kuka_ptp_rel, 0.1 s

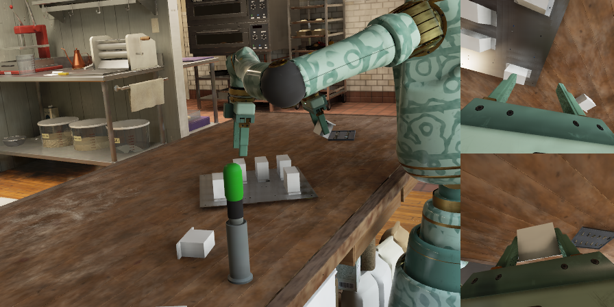R joints 78 40 -86 86 118 -121 -133, 482 -274 81, -23 -20 -95, 66 -75 0, 66. L joints 72 53 -68 108 108 -117 129, 487 287 153, 8 8 -99, -63 78 1, 81. Torso joints 305. Base. Camera -181 1422 476, 51 -82 -25, -86 -51 -7

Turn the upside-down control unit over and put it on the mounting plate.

R: PTP_REL {A1 -1.47, A2 2.86, A3 2.38, A4 3.62, A5 -2.95, A6 4.05, A7 -1.09}
R: GRIP(55.8)
